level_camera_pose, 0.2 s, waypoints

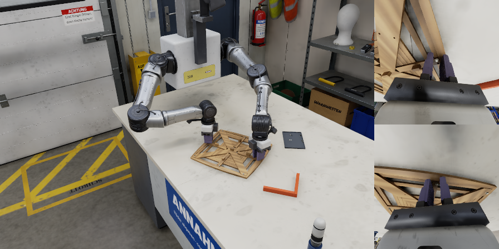R 56 866 1312, 0 100 0, 24 0 97, 17. L 277 870 1160, 0 100 0, 47 0 -88, 17. Base. Camera 896, -3 51 86, 100 6 0
R514716578500600500524500597017 L569717540500600500547500412017 B500500500

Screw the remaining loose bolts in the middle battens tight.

R514713577500600500524500597017 L569718540499600500538500408000
